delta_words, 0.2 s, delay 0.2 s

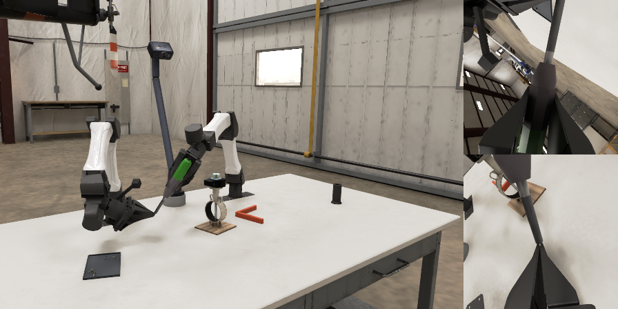R -260 414 1213, 75 53 39, 24 33 -91, 1. L -188 314 1198, -27 35 -89, 85 53 -5, 30. Camera 511, 0 17 99, 100 -2 0

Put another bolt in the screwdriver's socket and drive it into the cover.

R right 0 open 15 L right 0 tipaway 0 close 10
